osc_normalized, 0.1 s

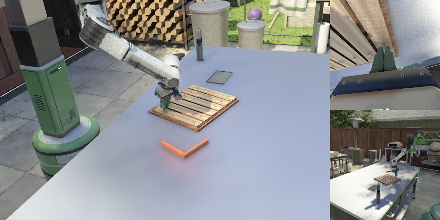R 663 -53 809, -31 14 -94, -40 -92 0, 6. Base. Camera 1344 -1214 1559, -44 75 -50, 89 45 -10

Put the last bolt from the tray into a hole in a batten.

[-0.002, 0.000, -0.014, 0.000, 0.007, 0.000, 0.87, 0.000, 0.000, 0.000]
